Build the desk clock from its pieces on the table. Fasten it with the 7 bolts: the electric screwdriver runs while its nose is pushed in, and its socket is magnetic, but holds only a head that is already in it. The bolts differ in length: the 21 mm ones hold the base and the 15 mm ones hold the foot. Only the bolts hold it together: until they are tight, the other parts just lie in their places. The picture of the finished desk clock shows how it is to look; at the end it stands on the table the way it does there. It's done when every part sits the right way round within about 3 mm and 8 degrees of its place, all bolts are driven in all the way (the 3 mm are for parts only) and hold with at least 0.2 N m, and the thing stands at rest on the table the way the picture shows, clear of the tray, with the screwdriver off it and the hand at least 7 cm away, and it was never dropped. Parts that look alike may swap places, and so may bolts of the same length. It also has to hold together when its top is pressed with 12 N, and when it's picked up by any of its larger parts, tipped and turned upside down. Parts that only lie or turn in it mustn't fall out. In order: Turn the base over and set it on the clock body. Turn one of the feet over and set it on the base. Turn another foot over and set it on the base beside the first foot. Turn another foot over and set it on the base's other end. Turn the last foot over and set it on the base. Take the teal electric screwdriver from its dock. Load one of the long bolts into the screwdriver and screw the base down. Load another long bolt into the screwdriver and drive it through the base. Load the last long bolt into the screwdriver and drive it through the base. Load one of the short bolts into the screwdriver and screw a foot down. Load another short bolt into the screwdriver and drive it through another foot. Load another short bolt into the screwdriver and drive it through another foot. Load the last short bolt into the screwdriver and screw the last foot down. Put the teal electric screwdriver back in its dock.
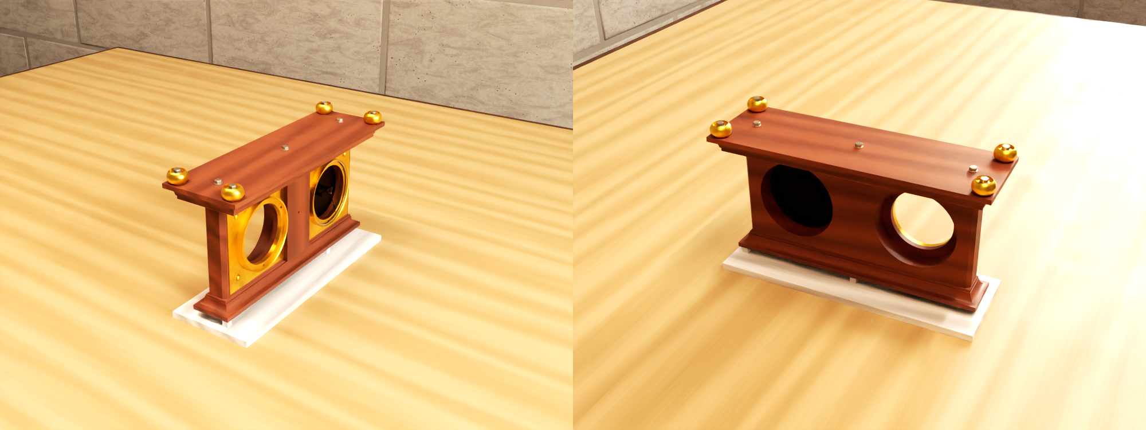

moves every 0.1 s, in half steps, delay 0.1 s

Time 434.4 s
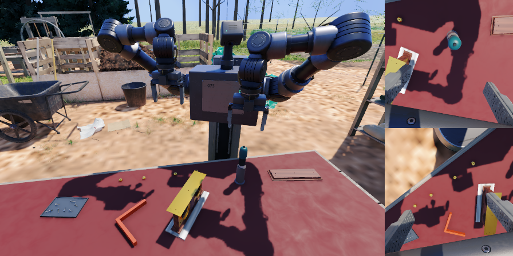C528 R470573441500600500597500474110e414509468 L546589409500600500597500474110e608511399

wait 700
R500502500 L500502500
Re495492492 Le496492491
Re492486486 Le493488484
Re492480483 Le493482481
Re492482483 Le491484480
Re492480483 Le490482482
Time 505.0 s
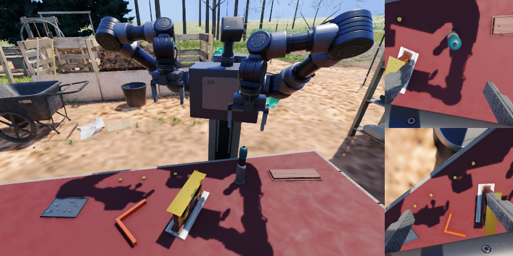C528 R470574441500600500597500474110e412506465 L546589409500600500597500474110e607508396

Re493480481 Le490482482
Re494482482 Le490484482
R500498500 L500498500
Re496486488 Le493490489
hold
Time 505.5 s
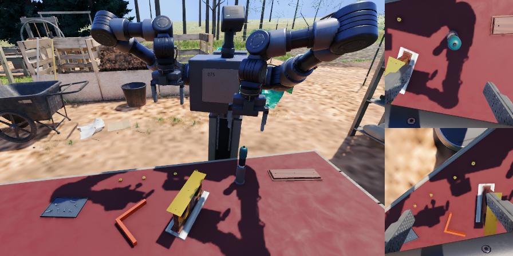C528 R470574441500600500597500474110e411502462 L546589409500600500597500474110e605505393

hold
hold
hold
hold
hold
hold
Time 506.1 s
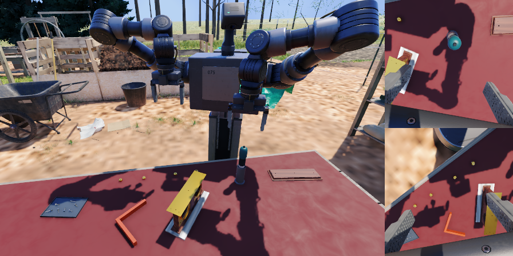C528 R470574441500600500597500474110e411501461 L546589409500600500597500474110e604504392

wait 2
R502496501 L500496500
R502488501e499486497 L502488501e498488499
R500476500e499474497 L502476501e499474497
R500464500e499462497 L500466500e498462499
R499456502e500454500 L500456500e498454499
R500444500e500444500 L499444502e500444500
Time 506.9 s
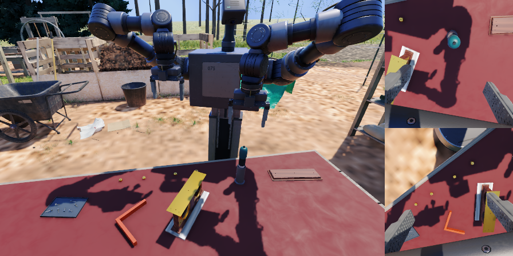C528 R470567441500600500597500474110e411494461 L546583409500600500597500474110e604497392

R500436500e498434499 L499434502e498434499
R502428501e499426497 L500426500e499426497
R501424503e499418494 L502424501e499420494
R500418500e496412491 L502420501e496414491
R500420500e494406487 L500420500e494410487
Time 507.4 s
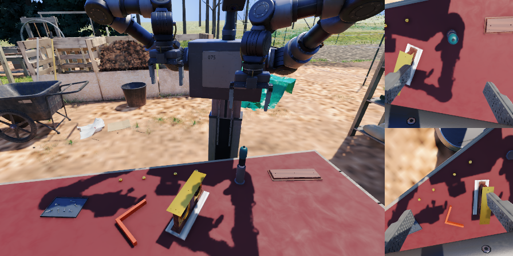C528 R470549441499600500597501474110e412479463 L546565409500600500597500474110e605481394

R499424502e492404483 L500424500e491410480
R499428502e489404479 L501428498e490410475
R498434499e487404476 L503432499e490412470
R500442500e485408472 L503442499e488416467
R500452500e483416471 L502452501e486424466
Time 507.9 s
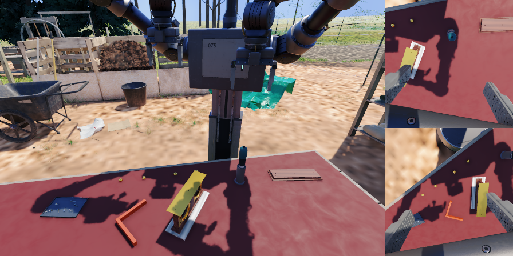C528 R470532441499600500597501474110e413464465 L546548409500600500597499474110e606466396

R499464502e481426470 L500464500e484434464
R497476501e483440471 L500476500e486448466
Re483456473 Le488464467
Re486470477 Le491478473
hold
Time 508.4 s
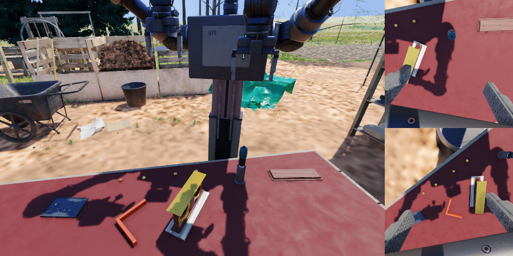C528 R470527441499600500597501474110e411455462 L546542409500600500597500474110e605458393

hold
hold
hold
L502496501
hold
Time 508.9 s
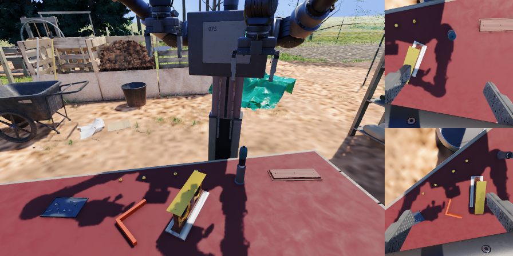C528 R470527441500600500597500474110e411455461 L546543409500600500597500474110e604458393

hold
R501500498 B500500503
R505500496500498500500 L504500500500498500500 B500500509
R510498492500496500500 L513500501500496500500 B500500516
R515498488500494500500 L521500501500494500500 B500500522
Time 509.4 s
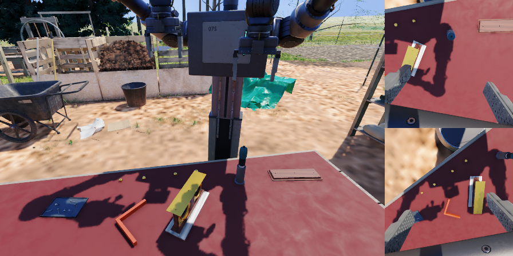C528 R472527439500600500598500478110e413455458 L549542409500600500598500478110e608458394

R517498484500494500500 L523500500500494500500 B500500528
R518500485500494500500 L523498500500494500500 B500500534
R517500487500494500500 L522498502500494500500 B500500540
R517500487500494500500 L520498505500494500500 B500500546
R517498487500494500500 L521500508500494500500 B500500552
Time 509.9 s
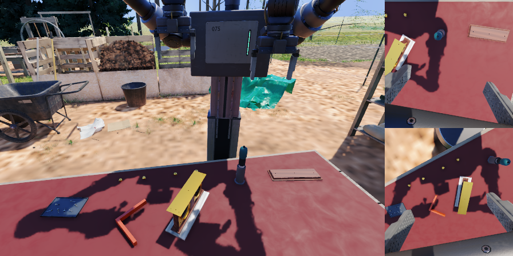C528 R485527427500600500600500496110e424455438 L567542412500600500600500496110e627458405

R516498489500494500500 L522500506500494500500 B500500556
R517500492500494500500 L520500505500494500500 B500500562
R517500492 L517498506 B500500567
R518500494499496502500 L516500508500496500500 B500500571
R515498495499496502500 L515500509500496500500 B500500574
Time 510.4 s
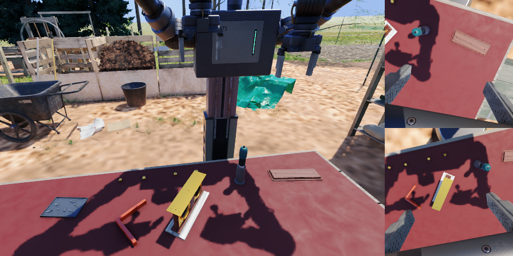C528 R509527414500600500597500523110e447454410 L591542422500600500597500523110e652459429

R514498497500494500500 L513500510500496500500 B500500577
R513498498 L511498509500496500500 B500500579
R510500499 L507498507500496500500 B500500582
R509500501498498499500 L505498508 B500500586
R509500501498496499500 L506500509500498500500 B500500586
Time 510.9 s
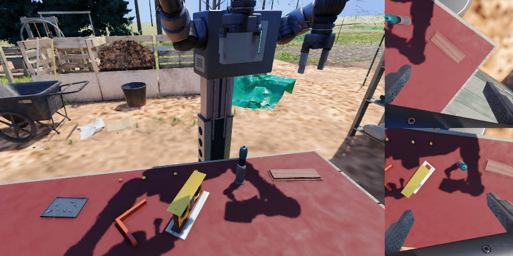C528 R540527409500600500585500552110e482454387 L616542442500600500585500553110e672459466

R509500501 L505500508500498500500 B500500589
R506500501500498500500 L505500508 B500500589
R503498502 L501500506500498500500 B500500589
L501498503 B500500589
R499498502 B500500588
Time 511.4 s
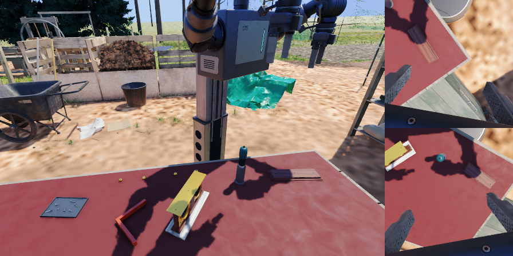C528 R572527413500600500563500578110e524454374 L633543470500600500562500578110e678459510

R497500501 B500500587
R497500501 L497500498 B500500585
R496500500 L498500496500502500500 B500500582
R492500498500502500500 L497500493 B500500579
R491500495 L498500492500502500500 B500500576
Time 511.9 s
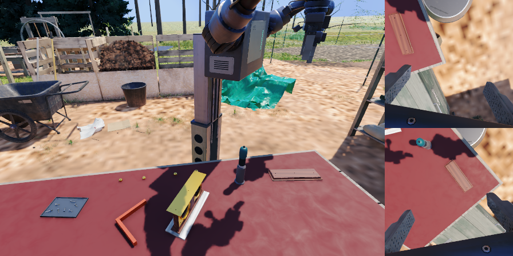C528 R598527426500600500537500593110e564454374 L639542499500600500537500593110e670459550

R490500494500504500500 L497500489500502500500 B500500575
R491498495 L499498490500504500500 B500500570
R491498492500504500500 L499498490 B500500565
R489500491500504500500 L498500487500504500500e497492486 B500500561
R488500488500504500500 L501500484500504500500 B500500556
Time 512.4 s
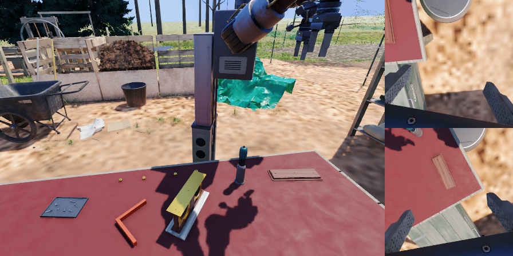C528 R615527441500600500515500599110e595454382 L638542520500600499515501599110e655459578

R488500485500504500500 L502498482500506500500 B500500552
R488500485500504500500 L502498482 B500500545
R488500485500506500500 L502500482500506500500 B500500539
R488500485500506500500 L504500482501506498500 B500500534
R487500483500506500500e482496484 L505500480501506498500 B500500528
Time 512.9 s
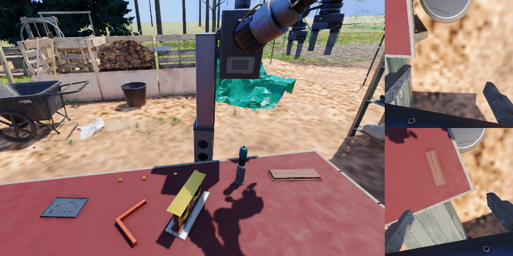C528 R622527450500600500503500600110e612455388 L636542532500600500503500600110e643458591

R487500483500506500500 L504500479500506500500 B500500522
R488500481500506500500 L504500479500506500500 B500500515
R488500481500506500500 L505500477500506500500 B500500509
R488500481500506500500 L506500478500506500500 B498500503
R487500483500506500500 L505500480500506500500 B492500500
